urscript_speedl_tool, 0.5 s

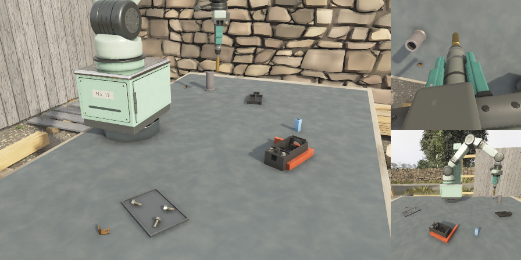R 95 218 1460, 0 100 1, 7 1 -100, 30. Camera 476, 0 40 92, 100 1 0

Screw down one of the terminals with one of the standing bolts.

speedl(in_tool([0.025, 0.218, -0.003, -0.01, 0.01, -0.34]), a=5)
rq_move(200)
